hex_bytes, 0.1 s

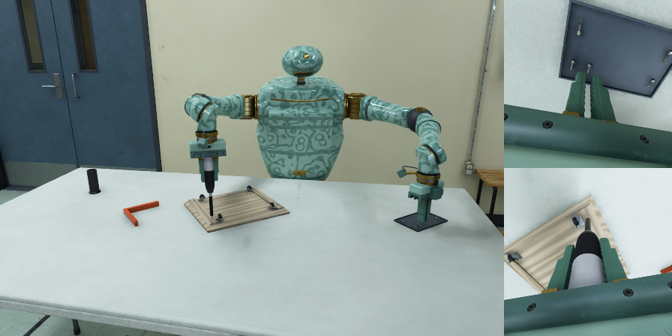R -146 404 1176, 0 100 -1, -98 0 -18, 31. L 540 543 1139, 0 100 -1, 86 1 50, 9. Base. Camera 578, -1 30 95, 100 2 0

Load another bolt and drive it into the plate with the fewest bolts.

800804812800800800FFF800800800800800800E9A800800800
